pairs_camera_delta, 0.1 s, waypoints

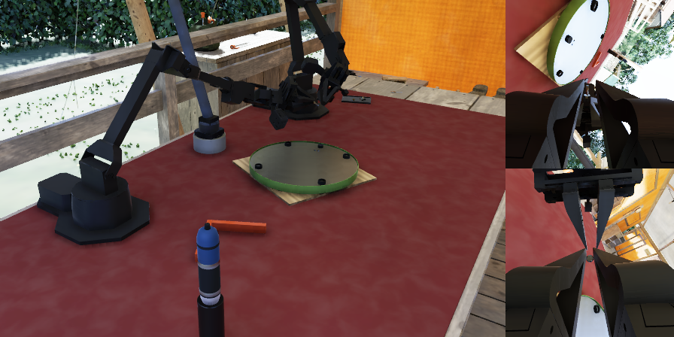R 178 -204 1471, 95 8 31, 30 -55 -78, 8. L 218 -208 1486, -37 68 -63, 29 -56 -78, 14. Camera 589, 0 -90 -43

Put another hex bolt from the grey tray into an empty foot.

R: position x=-3 y=-2 z=-4 rotation rx=+1.5 ry=-0.3 rz=+2.4 grip=-5 | L: position x=+10 y=-11 z=+15 rotation rx=+0.1 ry=-0.5 rz=+0.0 grip=+5
